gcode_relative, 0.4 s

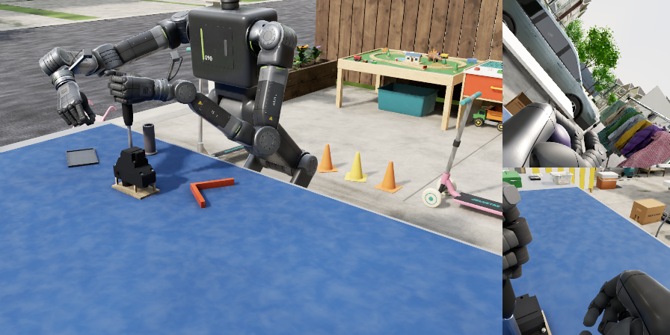R 591 5 954, -36 37 -85, 71 71 1, 0, tips 18 37 106, 18 57 108, 7 43 73, -10 40 66, -21 39 59. L 543 13 1078, 44 -89 10, -88 -45 -13, 0, tips 35 -63 103, 20 -36 69, 5 -35 69, -9 -31 64, -22 -33 58. Base. Camera 1397 1328 1423, -69 -62 -38, -66 75 0

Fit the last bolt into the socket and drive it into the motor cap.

T2 G91 G1 X0.2 Y0.6 Z-0.8
